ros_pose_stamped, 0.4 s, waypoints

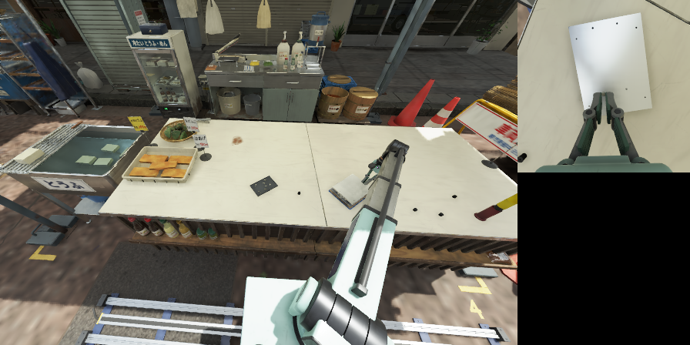R 686 -400 89, -18 30 -94, 87 49 -1, 6. Base. Head 3 48. Camera 34 174 858, 66 4 -75, 6 -100 0
pose: {position: {x: 0.6859, y: -0.3997, z: 0.0888}, orientation: {x: -0.498, y: -0.850, z: -0.084, w: 0.153}}
gripper: {position: 0.0062}
base: {forward: 0.0000, left: 0.0000, turn_left: 0.000}
head: {pan: 0.058, tilt: 0.842}

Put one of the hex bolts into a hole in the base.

pose: {position: {x: 0.6860, y: -0.4027, z: 0.0798}, orientation: {x: -0.495, y: -0.850, z: -0.088, w: 0.156}}
gripper: {position: 0.0060}
base: {forward: 0.0001, left: -0.0003, turn_left: 0.000}
